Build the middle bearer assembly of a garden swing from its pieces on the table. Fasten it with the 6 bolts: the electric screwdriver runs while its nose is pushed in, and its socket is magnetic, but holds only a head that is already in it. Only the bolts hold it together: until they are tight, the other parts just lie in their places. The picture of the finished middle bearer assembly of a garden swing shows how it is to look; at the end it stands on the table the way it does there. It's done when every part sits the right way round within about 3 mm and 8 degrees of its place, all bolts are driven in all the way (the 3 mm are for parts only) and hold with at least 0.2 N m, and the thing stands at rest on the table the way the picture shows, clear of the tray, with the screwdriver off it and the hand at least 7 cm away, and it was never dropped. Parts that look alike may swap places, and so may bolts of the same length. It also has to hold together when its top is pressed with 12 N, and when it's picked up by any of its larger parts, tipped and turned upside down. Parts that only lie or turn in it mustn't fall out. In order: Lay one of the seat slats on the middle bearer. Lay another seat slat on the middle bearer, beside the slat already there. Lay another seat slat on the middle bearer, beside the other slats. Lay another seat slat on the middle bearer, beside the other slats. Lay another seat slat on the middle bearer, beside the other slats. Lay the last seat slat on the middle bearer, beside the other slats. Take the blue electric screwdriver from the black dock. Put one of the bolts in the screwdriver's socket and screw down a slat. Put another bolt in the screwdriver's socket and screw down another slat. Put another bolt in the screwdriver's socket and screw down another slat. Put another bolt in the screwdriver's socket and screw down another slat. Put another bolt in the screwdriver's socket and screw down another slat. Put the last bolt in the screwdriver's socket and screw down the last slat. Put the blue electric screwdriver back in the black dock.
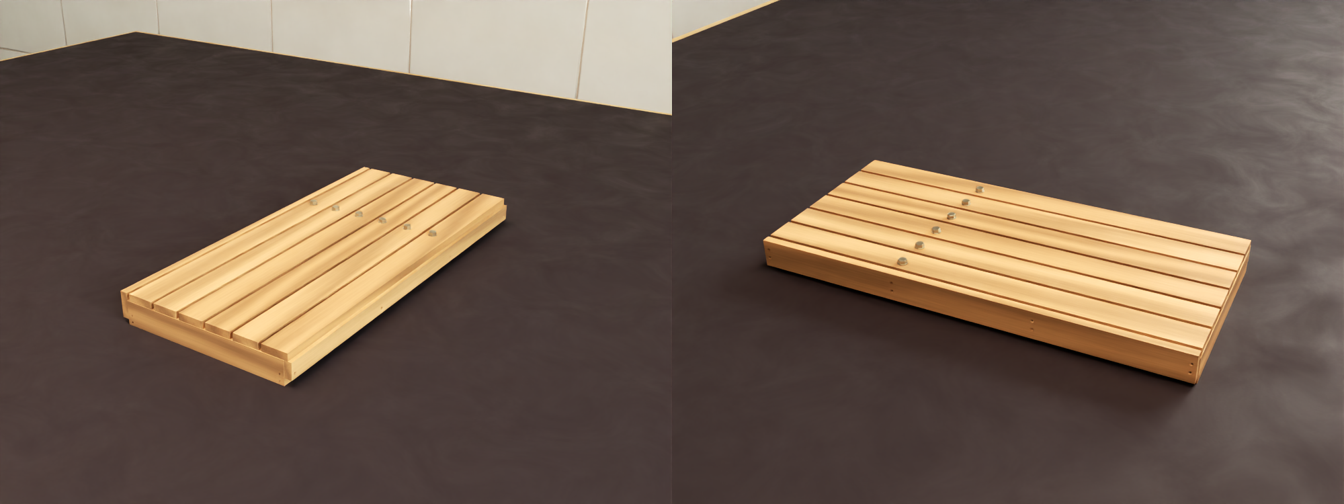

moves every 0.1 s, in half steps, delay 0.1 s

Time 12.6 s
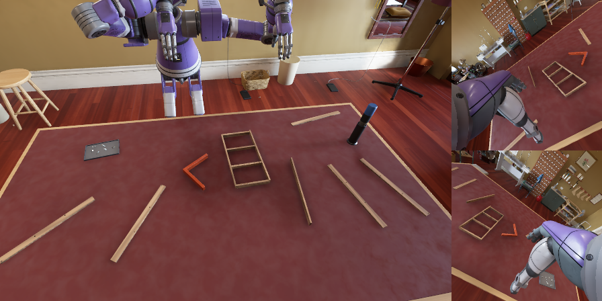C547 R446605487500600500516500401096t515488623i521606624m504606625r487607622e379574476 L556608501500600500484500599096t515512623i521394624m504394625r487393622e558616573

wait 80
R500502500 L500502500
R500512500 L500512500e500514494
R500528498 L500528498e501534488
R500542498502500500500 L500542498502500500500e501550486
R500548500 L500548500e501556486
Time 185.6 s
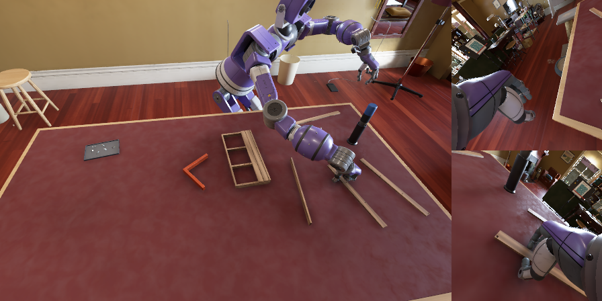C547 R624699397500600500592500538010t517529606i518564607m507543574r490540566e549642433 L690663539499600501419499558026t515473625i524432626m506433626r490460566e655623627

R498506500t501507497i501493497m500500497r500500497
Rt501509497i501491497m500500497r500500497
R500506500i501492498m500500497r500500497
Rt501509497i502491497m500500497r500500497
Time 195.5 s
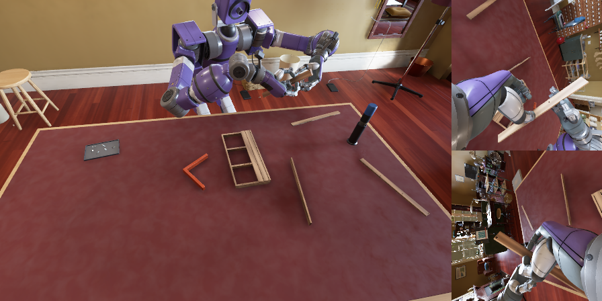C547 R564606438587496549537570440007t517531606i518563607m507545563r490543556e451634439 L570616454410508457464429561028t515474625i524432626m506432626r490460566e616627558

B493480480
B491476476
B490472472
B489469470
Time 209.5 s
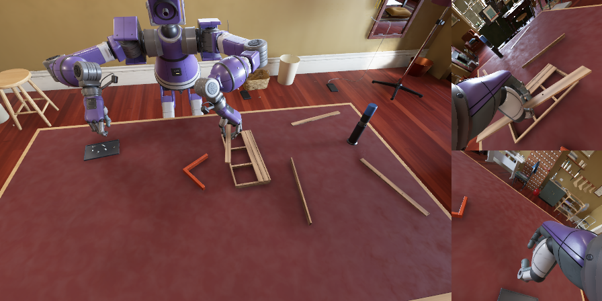C547 R385654417501600500516500401016t517525606i517568608m507543574r490540566e321624485 L505662423492600500400492501015t515468624i524438625m506438625r490456556e529603482

L538538495505488464500e454494471
L536532493505488466500
L536536497503486466500
L534538497501488466500
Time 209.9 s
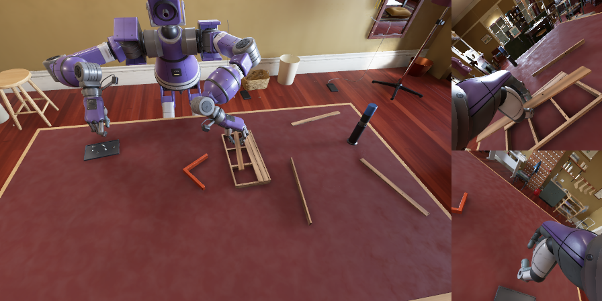C547 R385654418499600500517501401016t517525606i517568608m507543574r490540566e321625485 L514670422518598505402519491015t515468624i524438625m506438625r490456556e520602476

L530542500502490468500
L524546500502492474500
L514540501501494486500
L504530500e485518493
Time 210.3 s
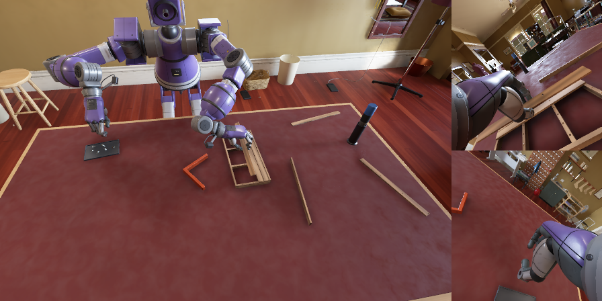C547 R385655418499600501517501401016t517525606i517568608m507543574r490540566e321625485 L522679422540591509410541483015t515468624i524438625m506438625r490456556e512612471

L500518500
hold
hold
L500498500
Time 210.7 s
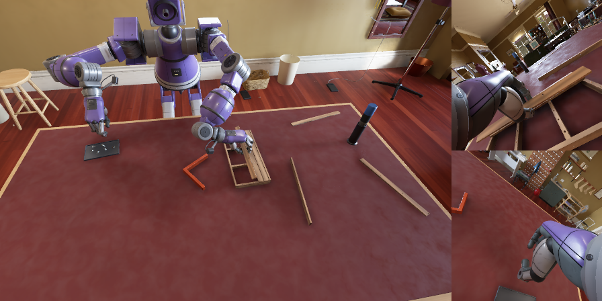C547 R385655418499600501517501401016t517525606i517568608m507543574r490540566e321625485 L522683422542590509411543482015t515468624i524438625m506438625r490456556e510614470

Li498511497
L500500500500500498500
L500500500
hold
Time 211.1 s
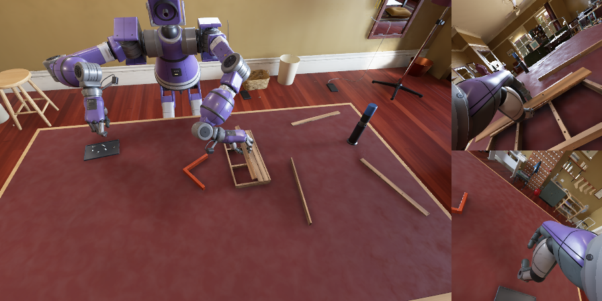C547 R385655418499600501517501401016t517525606i517568608m507543574r490540566e321625485 L522683422542590509412543482015t515468624i524438626m506438625r490456556e510614470

hold
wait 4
L500506500
L502516500498500500500
L502522500498502498500
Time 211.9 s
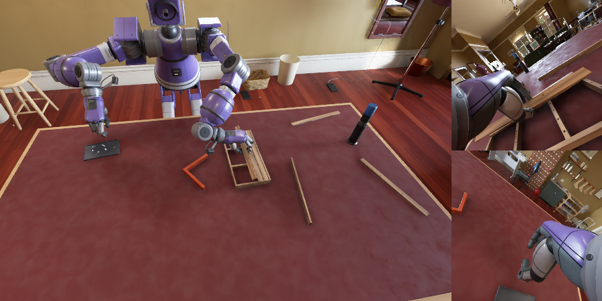C547 R385655418499600501517501401016t517525606i517568608m507543574r490540566e321625485 L522684422542590509412543482015t515468624i524438626m506438625r490456556e510615470

L502524502
L500522502
L498516500498500500500
L498510500
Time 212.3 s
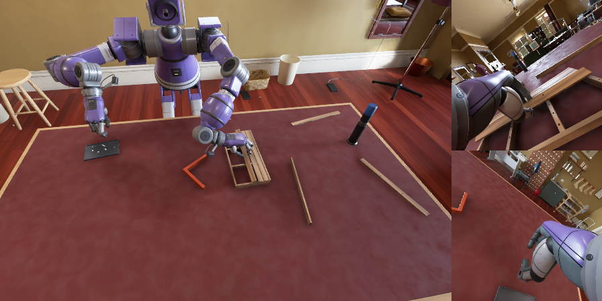C547 R385655418499600501517501401016t517525606i517568608m507543574r490540566e321625485 L523689422543590508412544483015t515468624i524438626m506438625r490456556e510618470

Li498511496
Lt501482494
L500500500
Lt502482494
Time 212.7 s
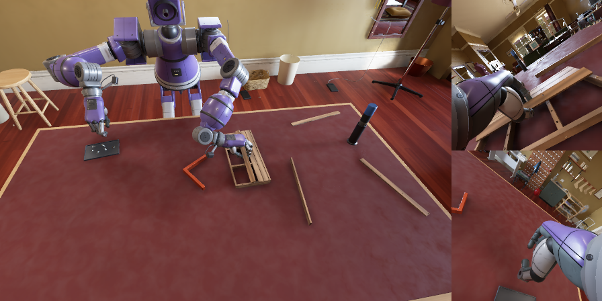C547 R385655418499600501517501401016t517525606i517568608m507543574r490540566e321625485 L523690422543590507412544482015t514468624i524439626m506438625r490456556e509619470

hold
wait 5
Lt503482494
hold
hold
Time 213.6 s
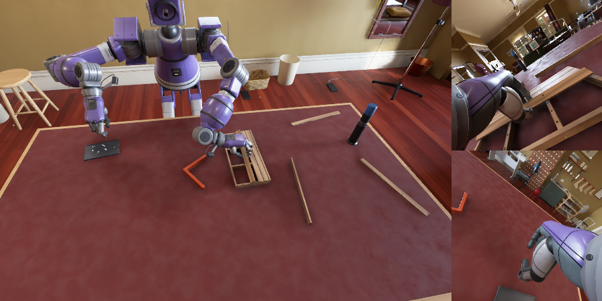C547 R385655418499600501517501401016t517525606i517568608m507543574r490540566e321625485 L523690422543590507412544482015t515468624i524439626m506438625r490456556e509619470

hold
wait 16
L500502500500500498500
L502504500500498496500
L500504498500498496500
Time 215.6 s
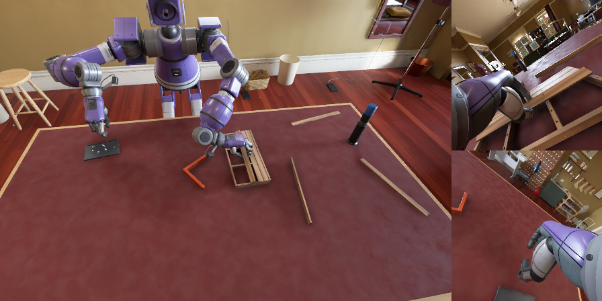C547 R385655418499600501517501401016t517525606i517568608m507543574r490540566e321625485 L523690422544590507412544482015t515468624i524439626m506438625r490456556e509619470

hold
L500500500
hold
hold
hold
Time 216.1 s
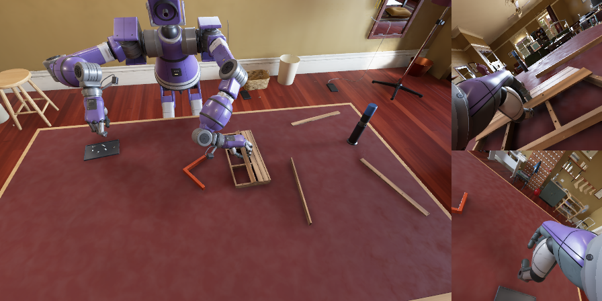C547 R385655418499600501517501401016t517525606i517568608m507543574r490540566e321625485 L523690422545589508413546481015t515468624i524439626m506438625r490456556e508620469

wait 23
Lt502489497i499506498m500505498
Lt500498500i500501500m500501500
Lt500501500i500499500m500499500
Lt500501500i500499500m500498500
Lt500502500i500498500m500498500
Lt500502500i500498500m500498500
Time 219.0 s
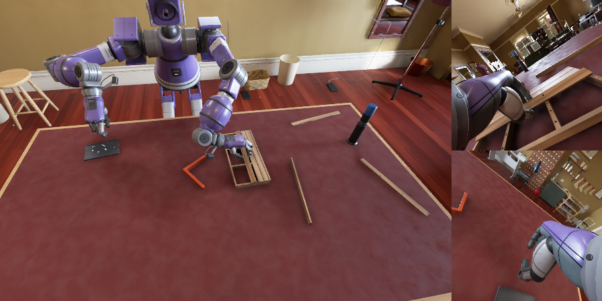C547 R385655418499600501517501401016t517525606i517568608m507543574r490540566e321625485 L523690422545589508413546481019t515471624i524437626m506436625r490456556e508620469

Lt500503500i500497500m500497500
Li500496500r500501502
Li500498500r500502506
Lr500503507
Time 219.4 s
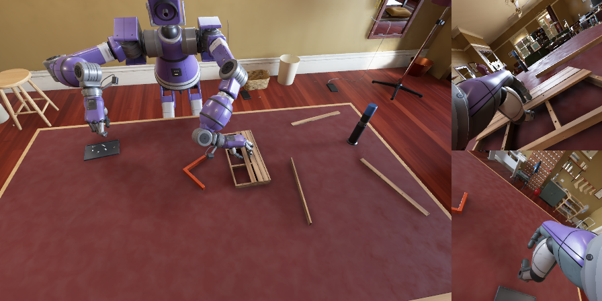C547 R385655418499600501517501401016t517525606i517568608m507543574r490540566e321625485 L523690422545589508413546481026t514474624i524433626m506433625r490457557e508620469

Lr500502506
Lr500501504
hold
Lr500500502
hold
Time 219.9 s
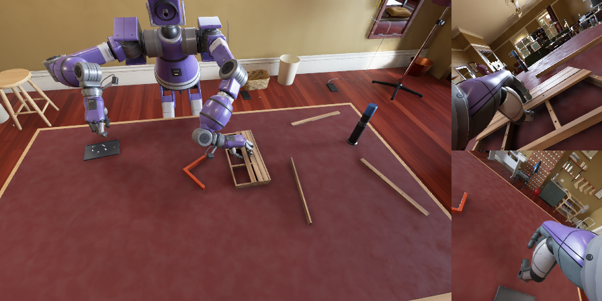C547 R385655418499600501517501401016t517525606i517568608m507543574r490540566e321625485 L523690422545589508413546481026t514474624i524433626m506433625r490460565e508620469

hold
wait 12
L503498492
L507494485
L509494483
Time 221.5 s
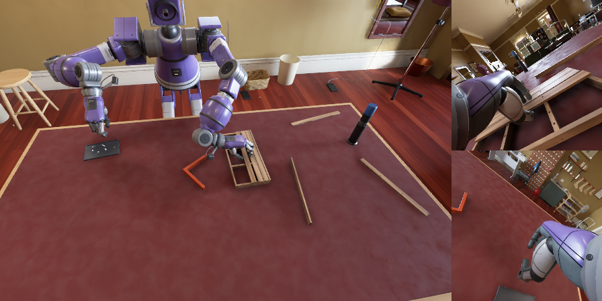C547 R385655418499600501517501401016t517525606i517568608m507543574r490540566e321625485 L523690421545589508413546481026t514474624i524433626m506433625r490460566e508620469

L509494485
L505496492
L502498498
L502500502
